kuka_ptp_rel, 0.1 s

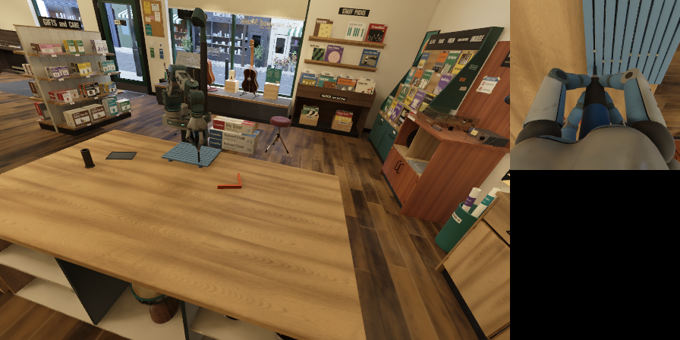R joints -17 -32 37 75 -1 68 -87, 523 401 154, 0 0 -100, -72 70 0, 25, tips 0 -23 156, 23 0 156, 0 22 156, -21 0 156. Torso joints 554. Base. Camera 1580 959 695, -84 -16 -51, -24 96 10

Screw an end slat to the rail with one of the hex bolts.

PTP_REL {A1 -0.06, A2 0.02, A3 -0.40, A4 -0.11, A5 0.00, A6 0.50, A7 0.05}
GRIP(10.5)
